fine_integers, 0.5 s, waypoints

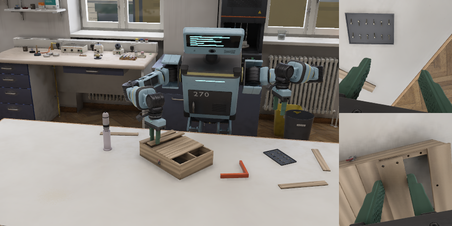R 611 -241 869, 2 -1 -100, -65 -76 0, 34. L 399 369 991, 0 0 -100, -94 -35 0, 70. Base. Camera 2181 80 1643, -92 -15 -37, -16 99 1
61098,-24079,86933,29449,-10818,334,3378,39950,36909,99141,25740,-17918,-11,6975,0,0,0

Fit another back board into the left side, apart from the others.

60984,-24182,85882,29452,-10818,325,2896,39950,36909,99141,25745,-17914,-14,6975,0,0,0
